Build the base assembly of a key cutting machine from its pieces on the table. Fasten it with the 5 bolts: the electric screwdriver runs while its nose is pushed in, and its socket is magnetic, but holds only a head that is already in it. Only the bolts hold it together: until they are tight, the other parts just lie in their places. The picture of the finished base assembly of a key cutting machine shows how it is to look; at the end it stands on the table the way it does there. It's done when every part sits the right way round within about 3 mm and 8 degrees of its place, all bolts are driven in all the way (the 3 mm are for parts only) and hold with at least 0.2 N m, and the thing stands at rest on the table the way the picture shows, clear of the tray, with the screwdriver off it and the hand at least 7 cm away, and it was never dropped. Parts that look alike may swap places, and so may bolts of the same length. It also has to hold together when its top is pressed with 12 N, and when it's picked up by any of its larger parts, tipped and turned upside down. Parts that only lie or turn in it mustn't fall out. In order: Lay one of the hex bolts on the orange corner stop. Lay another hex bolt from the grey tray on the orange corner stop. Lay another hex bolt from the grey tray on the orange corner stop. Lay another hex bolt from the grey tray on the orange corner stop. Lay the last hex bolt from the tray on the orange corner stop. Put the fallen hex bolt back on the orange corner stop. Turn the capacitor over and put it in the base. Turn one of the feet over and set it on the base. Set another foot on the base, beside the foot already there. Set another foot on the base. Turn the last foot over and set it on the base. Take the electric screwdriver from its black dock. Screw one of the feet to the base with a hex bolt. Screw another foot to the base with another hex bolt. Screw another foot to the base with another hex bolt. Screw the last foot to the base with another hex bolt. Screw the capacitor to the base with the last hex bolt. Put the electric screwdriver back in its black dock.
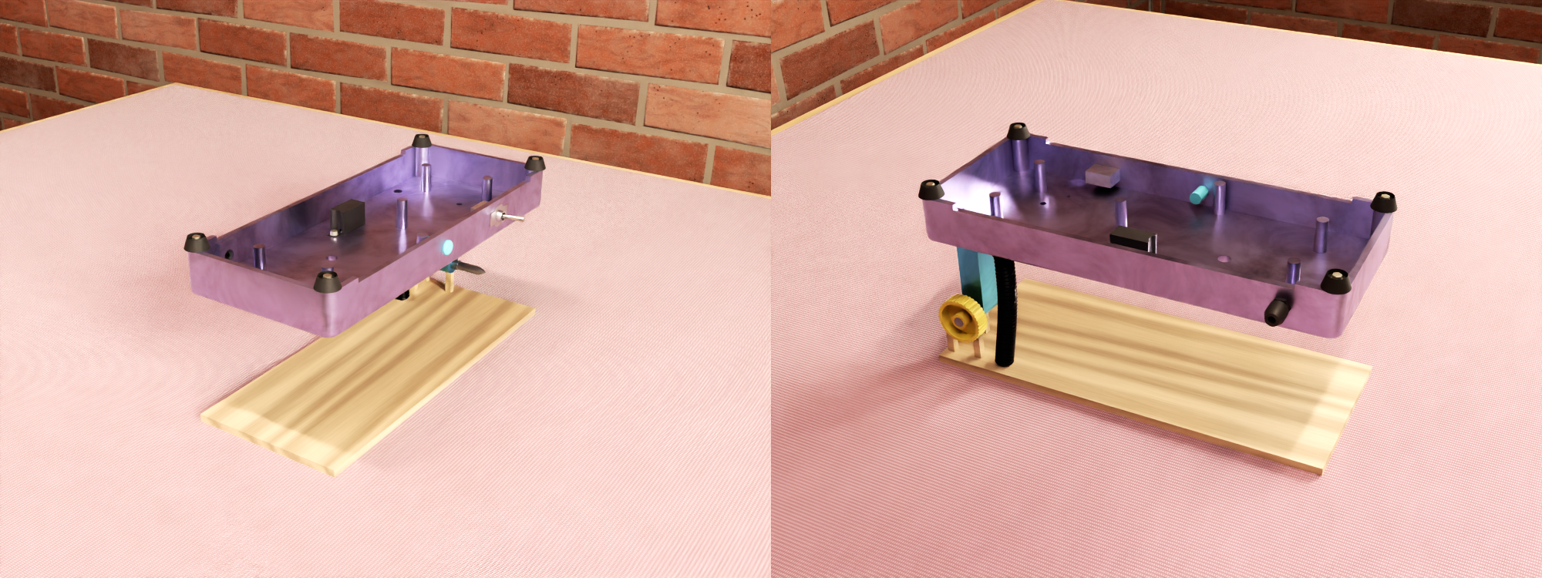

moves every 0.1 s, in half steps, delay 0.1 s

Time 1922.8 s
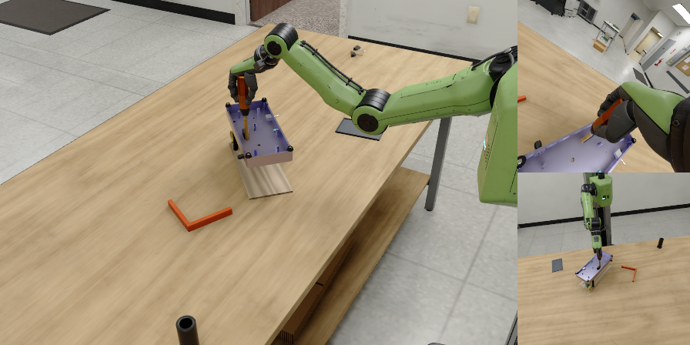C535 R483671575493600504422492562019t516530624i524562625m506567625r490543556e564662537

hold
hold
hold
hold
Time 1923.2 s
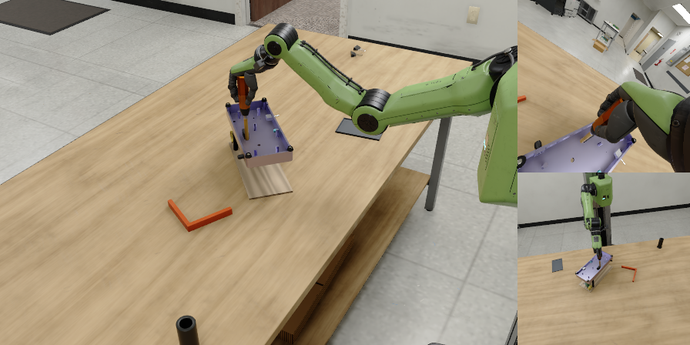C535 R483671575493600504422492562019t516530624i524562625m506567625r490543556e564662537

hold
Ri498490497
hold
hold
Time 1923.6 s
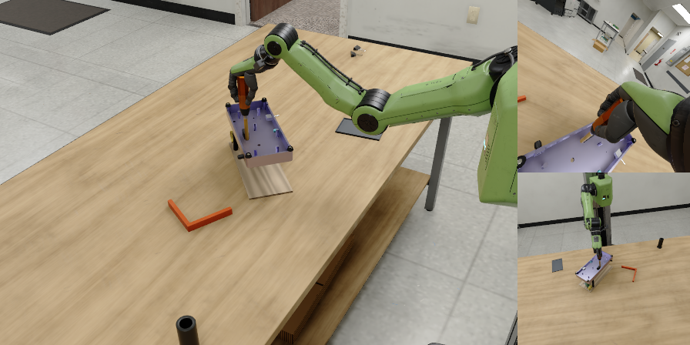C535 R483671575493600504422492562019t516530624i524562625m506567625r490543556e564662537

hold
hold
hold
hold
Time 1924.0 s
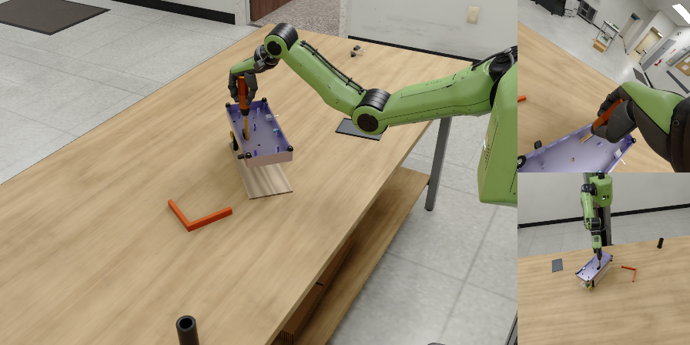C535 R483671575493600504422492562019t516530624i524562625m506567625r490543556e564662537

Rt502529489
hold
hold
Rt501529488
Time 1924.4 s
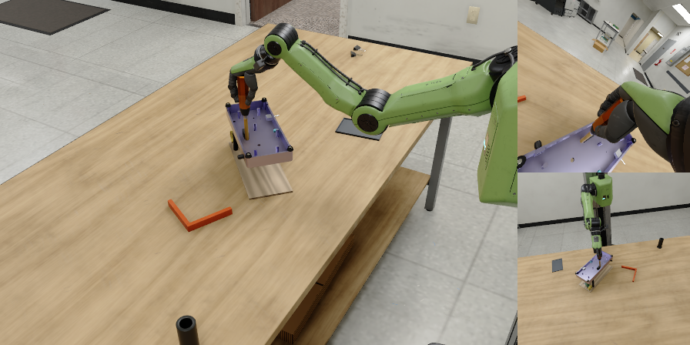C535 R483671575493600504422492562019t516530624i524562625m506567625r490543556e564662537

hold
hold
hold
hold
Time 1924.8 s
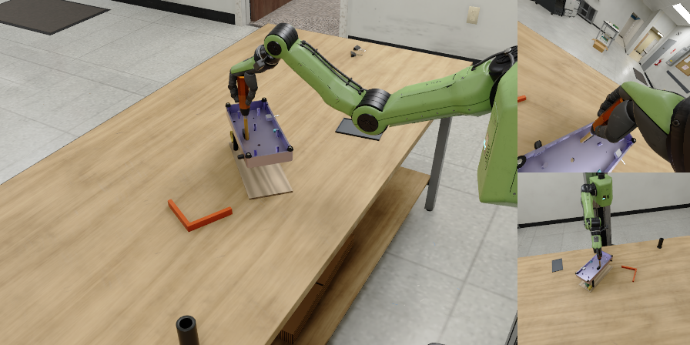C535 R483671575493600504422492562019t515530624i524562625m506567625r490543556e564662537

hold
hold
hold
hold
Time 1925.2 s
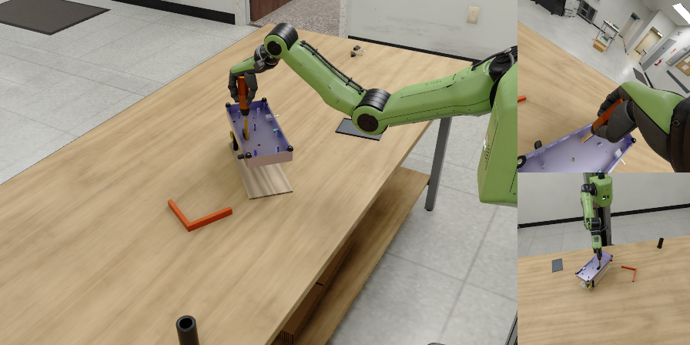C535 R483671575493600504422492562019t515530624i524562625m506567625r490543556e564662537

hold
hold
hold
hold
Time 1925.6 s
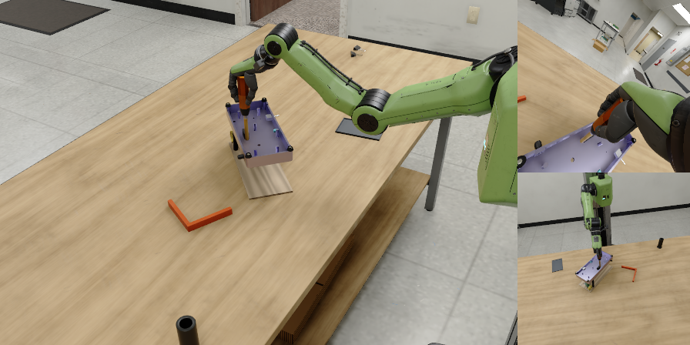C535 R484671575493600504422492562019t515530624i524562625m506567625r490543556e564662537

hold
hold
hold
hold
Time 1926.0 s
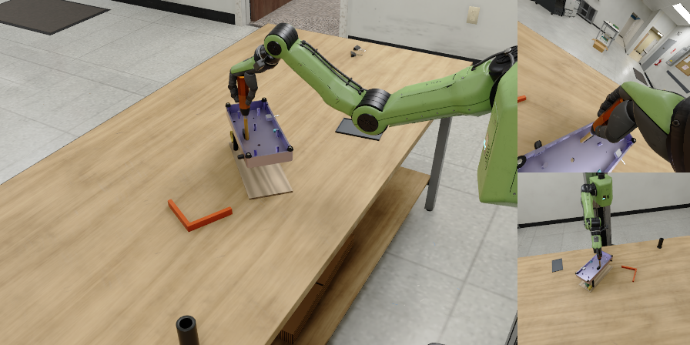C535 R483671575493600504422492562019t515530624i524562625m506567625r490543556e564662537

hold
hold
hold
hold
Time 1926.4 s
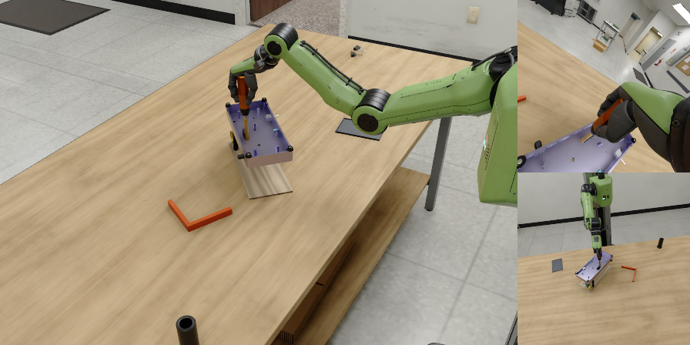C535 R483671575493600504422492562019t515530624i524562625m506567625r490543556e564662537

hold
hold
hold
hold
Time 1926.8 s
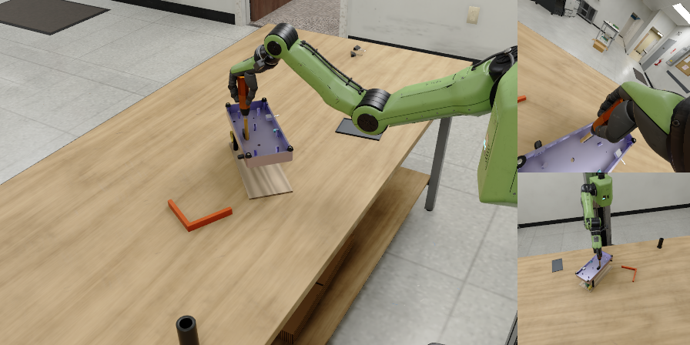C535 R483671575493600504422492562019t515530624i524562625m506567625r490543556e564662537

Rm499480491
hold
hold
hold
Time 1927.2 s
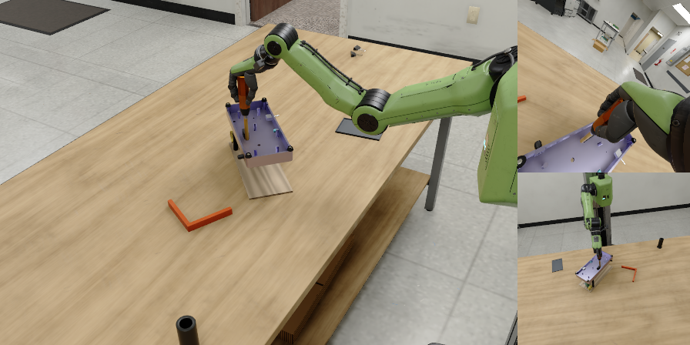C535 R483671575493600504422492562019t515530624i524562625m506567625r490543556e564662537

hold
hold
hold
hold
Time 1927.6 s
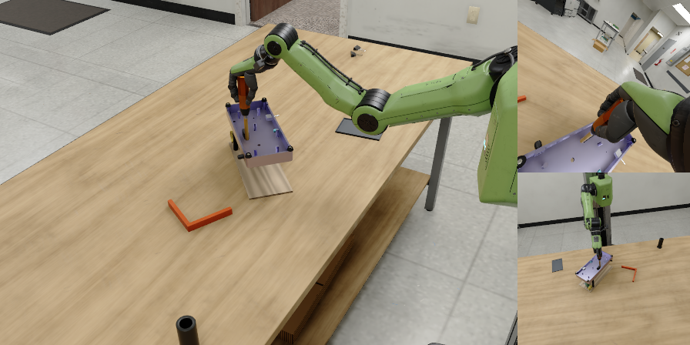C535 R483671575493600504422492562019t515530624i524562625m506567625r490543556e564662537

hold
hold
hold
hold
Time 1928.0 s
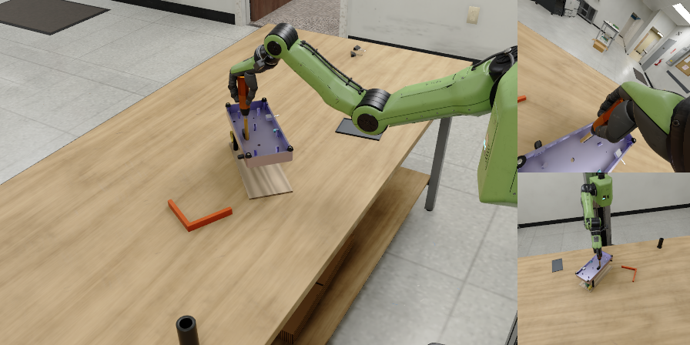C535 R483671575493600504422492562019t515530624i524562625m506567625r490543556e564662537

hold
hold
hold
hold
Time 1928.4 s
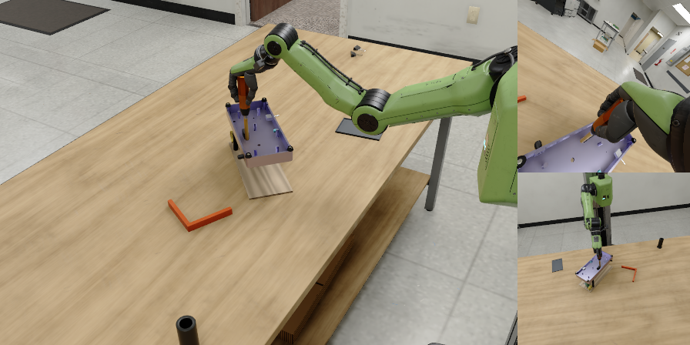C535 R483671575493600504422492562019t515530624i524562625m506567625r490543556e564662537

hold
hold
hold
hold
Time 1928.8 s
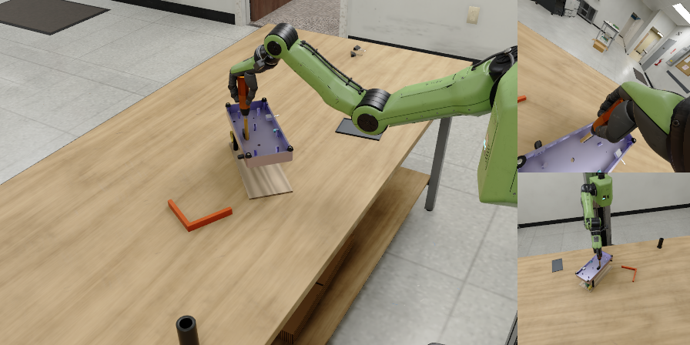C535 R483671575493600504422492562019t515531624i524562625m506567625r490543556e564662537

hold
hold
hold
hold
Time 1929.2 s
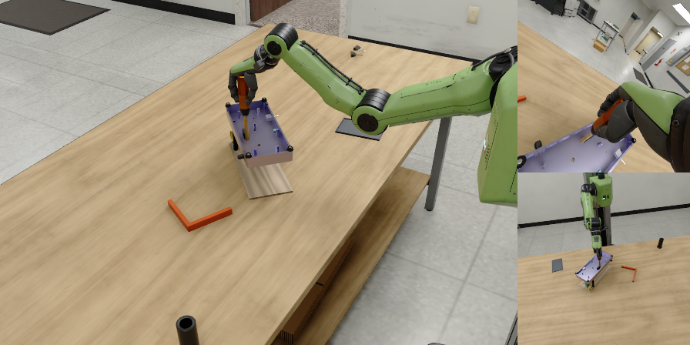C535 R483671575493600504422492562019t515531624i524562625m506567625r490543556e564662537

hold
hold
hold
hold
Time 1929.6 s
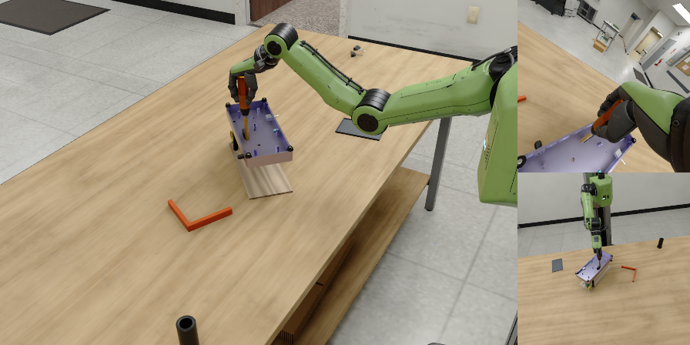C535 R483671575493600504422492562019t515531624i524562625m506567625r490543556e564662537

hold
hold
R500504500
R500500500500502500500
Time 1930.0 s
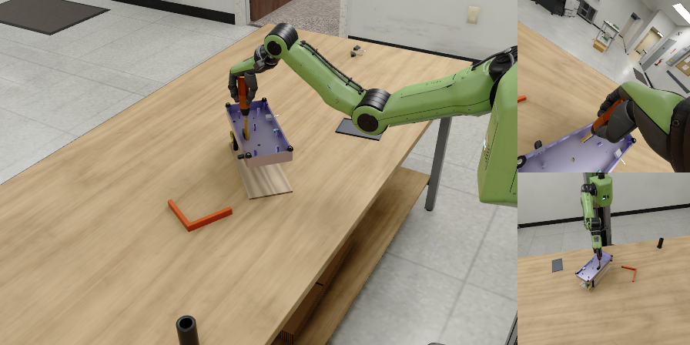C535 R483671575493600504422492562019t515531624i524562625m506567625r490543556e564662537

R501496503497502501500
R501494503497504501500
R501488503
R502484501
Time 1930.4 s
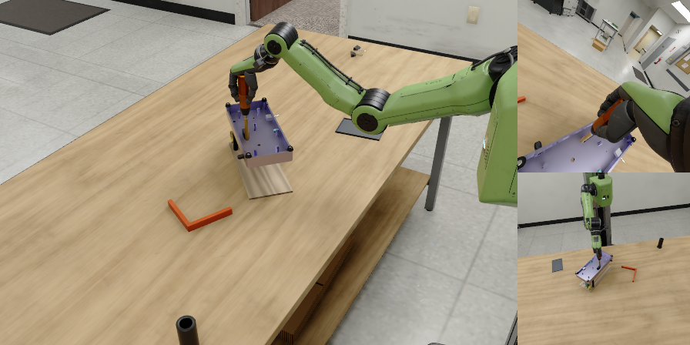C535 R484671575492600503423492563019t514530624i524562625m506567625r490543556e564662537

R501480498
R501478496
R503484497
R501488498
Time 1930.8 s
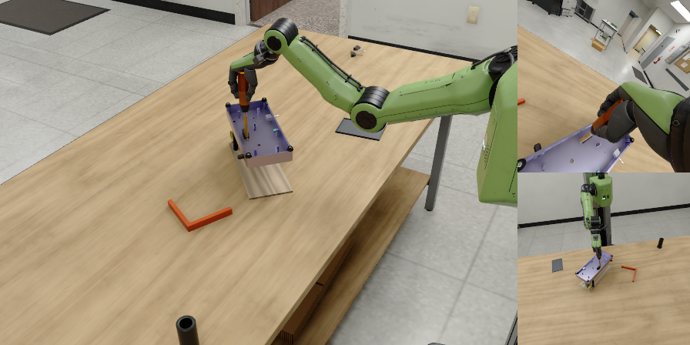C535 R484668575492600503423492563019t515530624i524562625m506567625r490543556e563660537

R500488500
R501486498
R501486496
R501486498
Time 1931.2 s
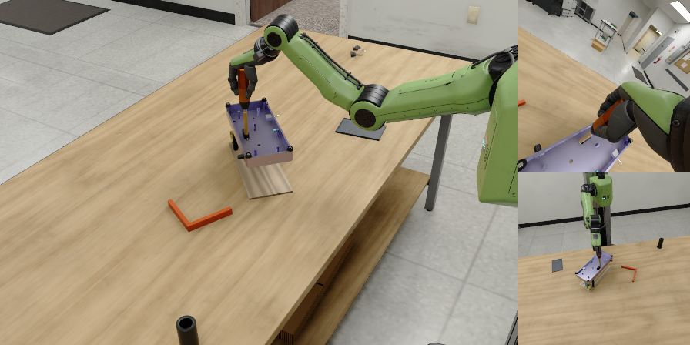C535 R484665575492600502423492563019t515530624i524562625m506567625r490543556e563659537

R500488500
R500488500
R503486499
R503484499502498501500
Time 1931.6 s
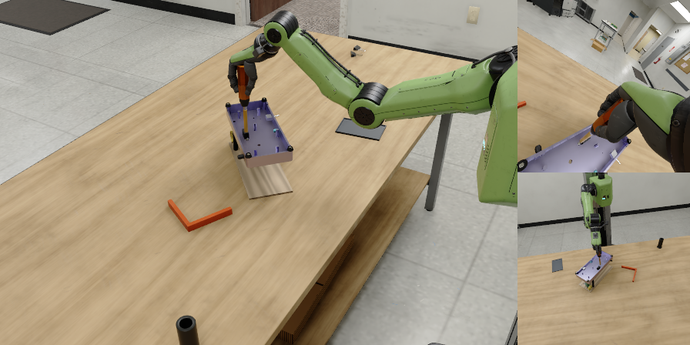C535 R484663575492600502423492563019t515530624i524562625m506567625r490543556e562658538

R501486498
R501492498500500500500
hold
hold
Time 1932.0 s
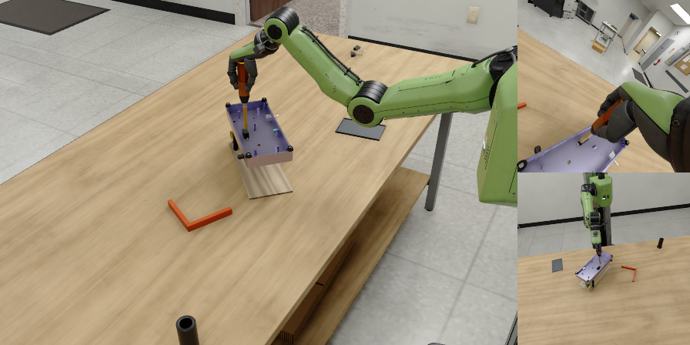C535 R484661575492600503422492563019t515530624i524562625m506567625r490543556e561657538

hold
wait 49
Rt503529489
hold
hold
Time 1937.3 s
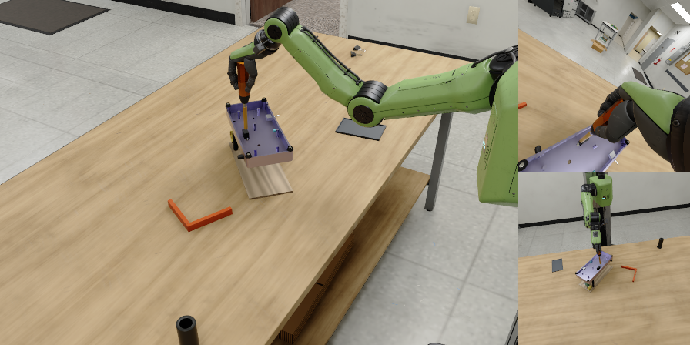C535 R484661574492600503423492563019t515530624i524562625m506567625r490543556e561657538

hold
Rt502529488
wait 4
Rt501529488
hold
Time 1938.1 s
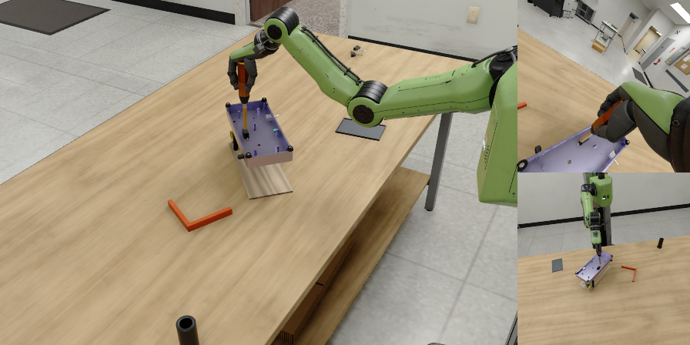C535 R484661574492600503423492563019t515530624i524562625m506567625r490543556e561657538

hold
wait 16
Rt501529488
hold
hold
